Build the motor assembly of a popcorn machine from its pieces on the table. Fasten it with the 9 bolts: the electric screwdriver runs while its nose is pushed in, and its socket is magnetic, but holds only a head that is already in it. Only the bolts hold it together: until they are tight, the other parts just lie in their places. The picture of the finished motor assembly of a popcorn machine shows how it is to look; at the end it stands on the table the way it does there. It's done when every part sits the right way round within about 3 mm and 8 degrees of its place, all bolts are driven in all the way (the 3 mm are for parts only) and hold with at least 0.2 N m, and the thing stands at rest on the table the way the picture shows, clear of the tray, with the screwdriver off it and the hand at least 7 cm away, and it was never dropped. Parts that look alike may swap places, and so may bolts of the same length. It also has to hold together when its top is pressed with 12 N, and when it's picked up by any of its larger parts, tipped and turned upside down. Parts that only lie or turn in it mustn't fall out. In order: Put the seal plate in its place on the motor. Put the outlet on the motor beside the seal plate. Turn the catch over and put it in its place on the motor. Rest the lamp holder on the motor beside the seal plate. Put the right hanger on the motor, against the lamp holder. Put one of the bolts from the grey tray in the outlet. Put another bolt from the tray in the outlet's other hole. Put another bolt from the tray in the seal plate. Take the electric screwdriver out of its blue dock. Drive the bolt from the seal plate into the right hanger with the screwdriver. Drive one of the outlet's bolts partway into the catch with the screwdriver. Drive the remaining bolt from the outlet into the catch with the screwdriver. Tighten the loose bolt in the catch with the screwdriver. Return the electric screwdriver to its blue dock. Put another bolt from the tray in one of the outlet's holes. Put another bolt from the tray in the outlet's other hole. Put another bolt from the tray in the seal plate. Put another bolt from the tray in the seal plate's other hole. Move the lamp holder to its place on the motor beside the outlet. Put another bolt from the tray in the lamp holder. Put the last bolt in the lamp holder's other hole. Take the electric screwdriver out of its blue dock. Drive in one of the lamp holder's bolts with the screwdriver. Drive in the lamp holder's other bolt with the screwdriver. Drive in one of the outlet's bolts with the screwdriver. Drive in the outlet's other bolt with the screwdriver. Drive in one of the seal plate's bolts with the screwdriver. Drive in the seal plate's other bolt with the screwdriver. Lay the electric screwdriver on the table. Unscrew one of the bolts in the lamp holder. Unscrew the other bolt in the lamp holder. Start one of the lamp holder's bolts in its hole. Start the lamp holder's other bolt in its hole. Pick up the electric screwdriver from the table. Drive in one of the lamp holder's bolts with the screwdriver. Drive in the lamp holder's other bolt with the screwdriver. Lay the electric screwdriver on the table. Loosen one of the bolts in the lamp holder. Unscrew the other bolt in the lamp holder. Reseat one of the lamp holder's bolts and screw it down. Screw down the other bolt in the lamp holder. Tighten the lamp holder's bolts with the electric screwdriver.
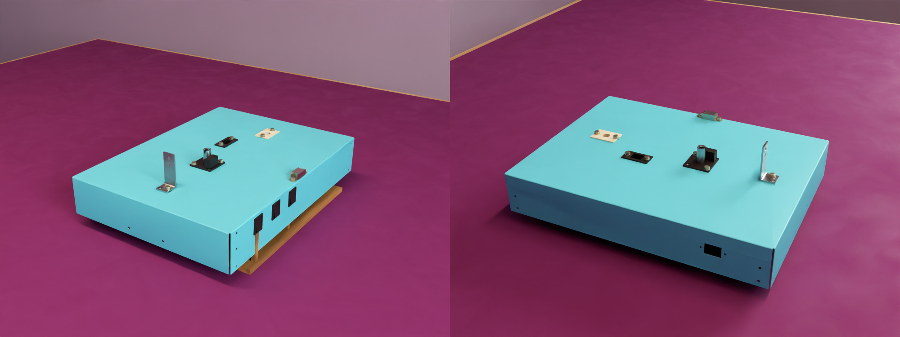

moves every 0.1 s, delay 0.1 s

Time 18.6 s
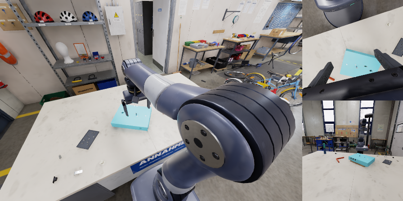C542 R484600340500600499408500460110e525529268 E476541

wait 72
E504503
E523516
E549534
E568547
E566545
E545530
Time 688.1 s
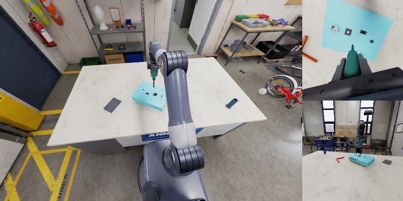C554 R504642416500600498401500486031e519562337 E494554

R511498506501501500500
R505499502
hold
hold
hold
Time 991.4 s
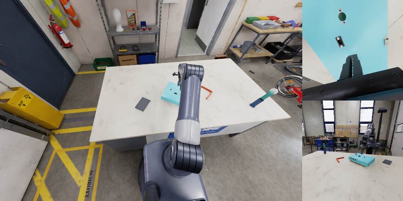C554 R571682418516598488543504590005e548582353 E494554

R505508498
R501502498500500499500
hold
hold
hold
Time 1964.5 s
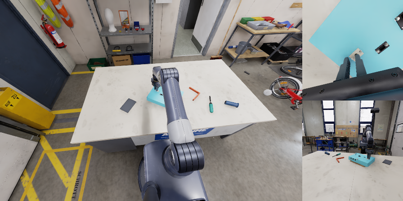C554 R507694426500600499561500421017e518591354 E494554

hold
hold
hold
hold
hold
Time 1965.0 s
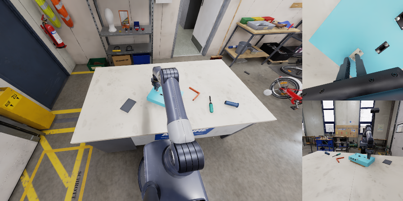C554 R507694426500600499561500421017e518591354 E494554

hold
hold
hold
hold
hold
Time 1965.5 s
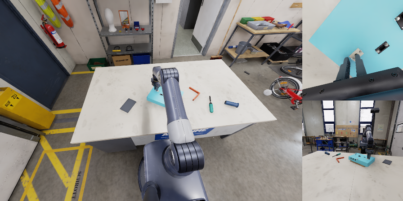C554 R507694426500600499561500421017e518591354 E494554

hold
hold
hold
hold
hold
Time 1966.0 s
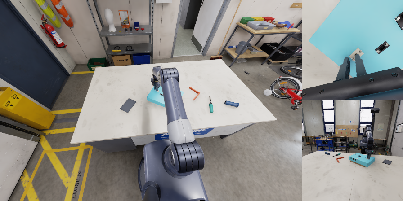C554 R507694426500600499561500421017e518591354 E494554

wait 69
R501497499
R500495500500501500500
R500494500500507500500
R500495499500517500500
R501497499500531500500
R502499499500543500500
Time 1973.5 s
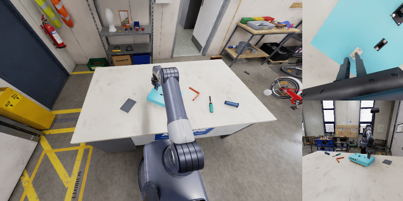C554 R507692426500600499551500414017e518590354 E494554

R503499498500548500500
R503499497500548500500
R503499498500548500500
R503499499500548500503
R504499498500548500500
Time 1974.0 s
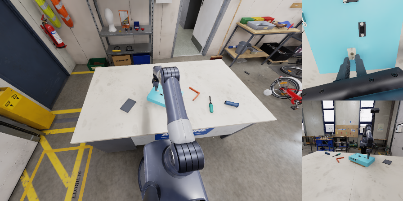C554 R509692425500600499457499410017e518589354 E494554

R504499497500548500497
R504499497500548500500
R504499497500548500500
R504499497500549500500
R504499497500548500500
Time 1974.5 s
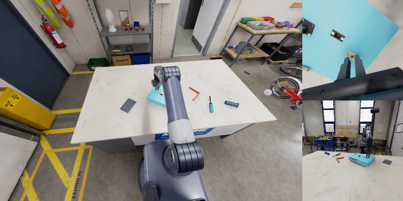C554 R511692424500600499402500480014e519588353 E494554

R504499497500548500500
R505499497500548500500
R504500497500549500503
R503501498501548500500
R502501498501548500495
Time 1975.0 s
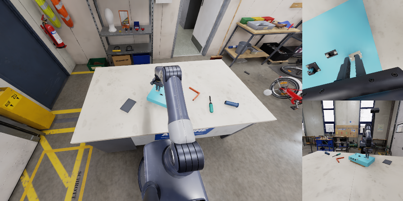C554 R512692423500600499425501566017e520587353 E494554

R502500498500548500500
R502500499500548500500
R502500499500543500500
R501499499500525500500
hold
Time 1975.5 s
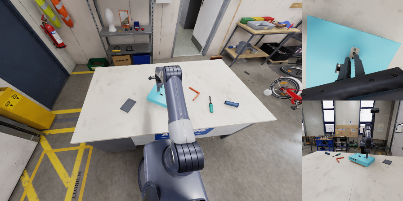C554 R513693423500600499495501600012e521587353 E494554

R500499499500501500500
hold
hold
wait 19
R501501500
R501502500
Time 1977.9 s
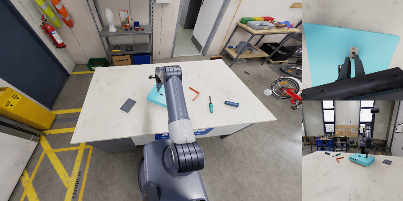C554 R513693423500600499502501600012e521587353 E494554

R501502499
R501502499
R501502500
hold
R501501499
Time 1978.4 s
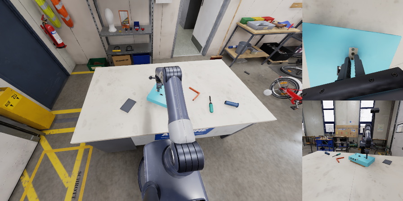C554 R513694423500600499502501600012e521588354 E494554

R501501499
hold
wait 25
R500500499
hold
R500500498
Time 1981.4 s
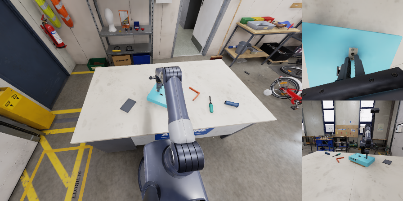C554 R513695423500600499502501600012e521589354 E494554

hold
hold
hold
hold
hold
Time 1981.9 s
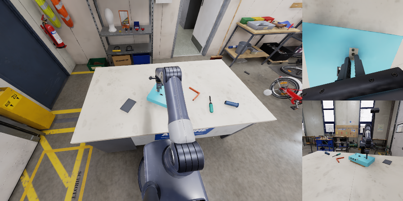C554 R513695423500600499502501600012e521588354 E494554

hold
hold
hold
hold
hold
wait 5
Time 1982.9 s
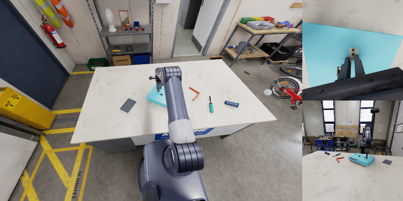C554 R513695423500600499502501600012e521588354 E494554

hold
hold
hold
hold
hold
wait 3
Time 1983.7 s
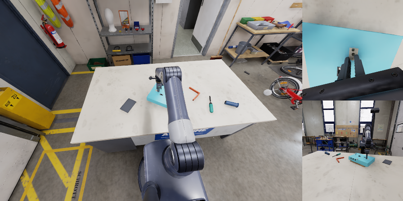C554 R513695423500600499502501600012e521588354 E494554

hold
hold
hold
hold
hold
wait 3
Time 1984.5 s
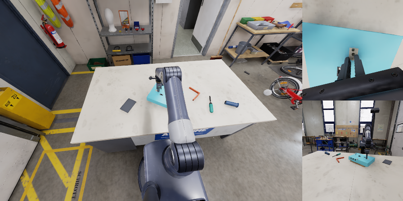C554 R513695423500600499502501600012e521588354 E494554

hold
hold
hold
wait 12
R501499500501500500488
hold
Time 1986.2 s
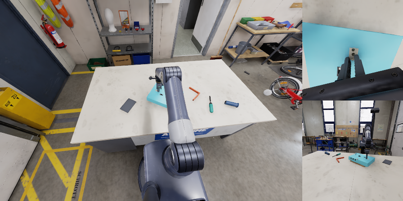C554 R513695423500600499502501600012e521588354 E494554

R500499499500500500500
hold
hold
hold
hold
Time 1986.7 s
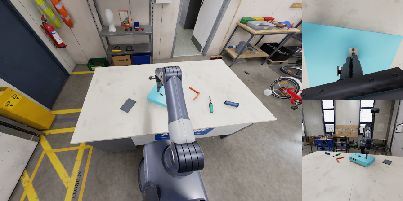C554 R513695423500600499502501600005e521588354 E494554

hold
hold
hold
hold
hold
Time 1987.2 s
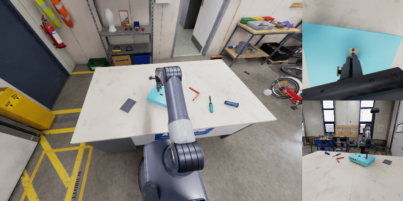C554 R513695423500600499502501600005e521588354 E494554

R500500499500498500500
R500500499500481500500
R501500499500461500500
R501500499500453500500
R501500499500451500500
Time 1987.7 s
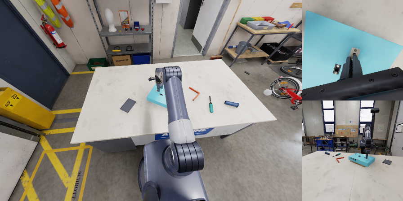C554 R513695423500600500464500593005e521588354 E494554

R501499499500451500500
R502499499500451500500
R502499499500449500500
R501499499500450500500
R501499499500451499500
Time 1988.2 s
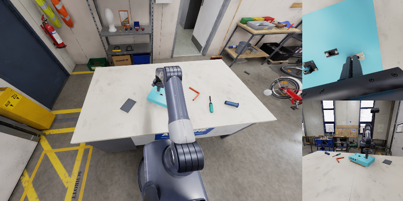C554 R514695423499600500403499525005e521588354 E494554

R501499499500450499500
R501499499500450500500
R501499500500450500500
R501500500500450499500
R501500499500450499500
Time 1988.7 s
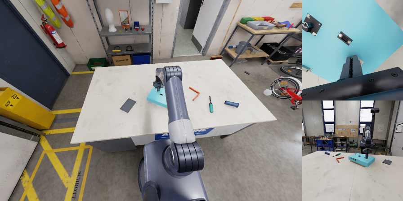C554 R514695423499600500418499443005e521588354 E494554

R502500499500451500500
R502500499500451500500
R502500499500451500500
R501500499500450499500
R501500499501451499500
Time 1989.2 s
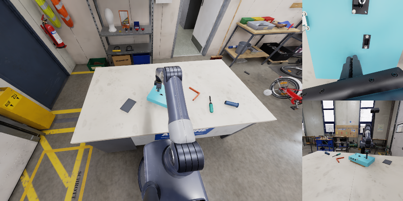C554 R514695423499600499508499400005e521588354 E494554

R502500499501450500500
R501500500500451500500
R501500500500453499500
R501500500500469499500
R501500500500488500500
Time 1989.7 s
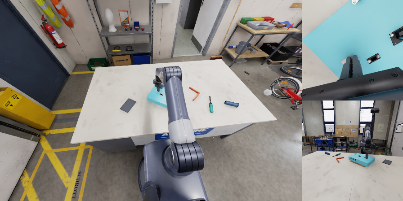C554 R513695423500600499580500439005e521588354 E494554

hold
hold
hold
hold
R501500500501501500515
R501500500501501500507
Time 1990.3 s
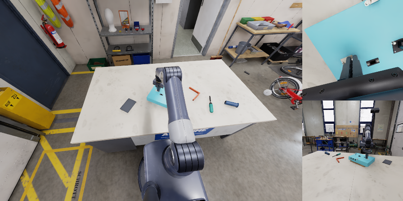C554 R513695423500600499586500448008e521588354 E494554

hold
R500500499500514500500
R500499499500534500500
R501499499500546500500
R501499499500549500500
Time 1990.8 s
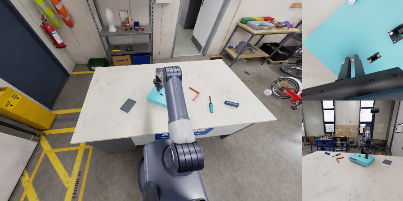C554 R513695423500600499563500422012e521588354 E494554

R500499499500549500500
R500499499500550500500
R500499499500549500500
R501499499500550500500
R500500500500550500500
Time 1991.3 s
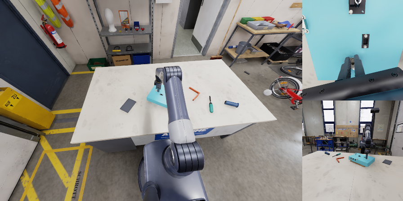C554 R514695423500600499474499403012e521588354 E494554

R500500500500550500500
R500499499500550500500
R500499499500550500500
R500499499500550500500
R501499498500550500500
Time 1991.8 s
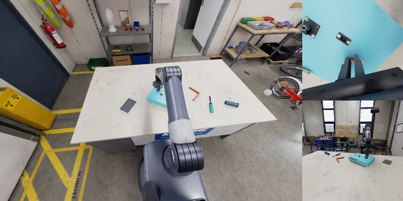C554 R513695423500600499406500465012e521588354 E494554

R501499498500549500500
R501499499500549500500
R501499499500550500500
R500499499501549500500
R500499499501550500500
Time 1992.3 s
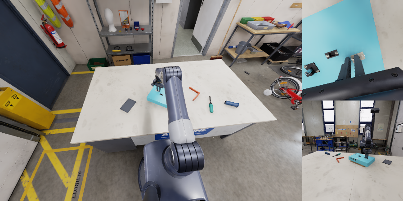C554 R514695423500600499417501556012e521588354 E494554

R500499499500550500500
R501500499500549500500
R501500500500549500500
R501499500500537500500
R501499499500516500500
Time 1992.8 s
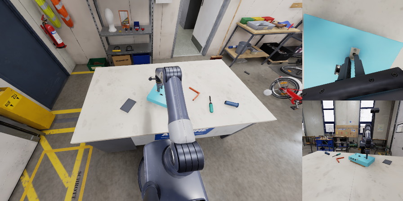C554 R513695423500600499495501600012e521588354 E494554

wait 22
R500499499
hold
hold
R500499500
hold
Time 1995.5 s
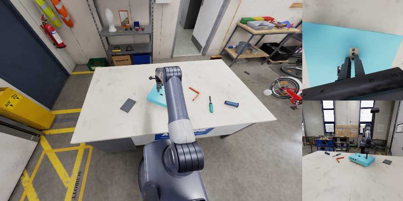C554 R513695423500600499502501600012e521588354 E494554

hold
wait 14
R500499499500500500488
hold
hold
R501500499
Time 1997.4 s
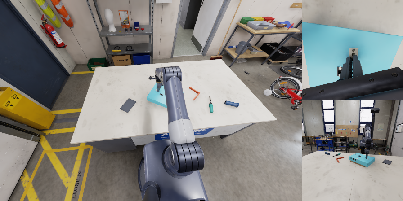C554 R513695423501600499502501600005e521588354 E494554

hold
hold
hold
hold
hold
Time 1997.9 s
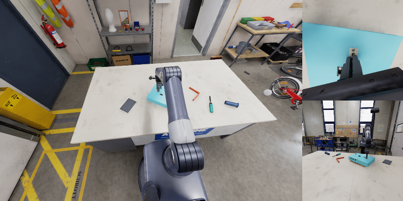C554 R513695423500600499502501600005e521588354 E494554

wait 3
R501500499500485500500
R501500499500464500500
R501500499500453500500
R502500499500450500500
R502499499500449500500
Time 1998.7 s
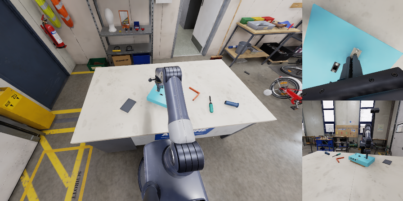C554 R513695423500600499460501592005e521588354 E494554

R501499499500450500500
R501499499500450500500
R501499499500449500500
R501499500500450500500
R501499500500450500500
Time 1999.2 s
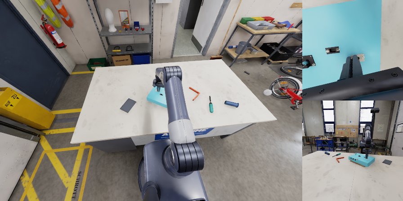C554 R513695423500600499400500510005e521588354 E494554

R500499500501450500500
R500500500501451500500
R500500499500450500500
R500499499500451500500
R500499499501450500500
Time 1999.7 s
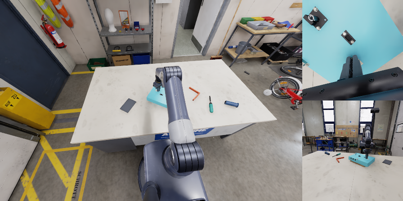C554 R513695423499600499435499424005e521588354 E494554

R500500499501451500500
R500500499500451500500
R500500499500451500500
R500500499500450500500
R500500500500450500500
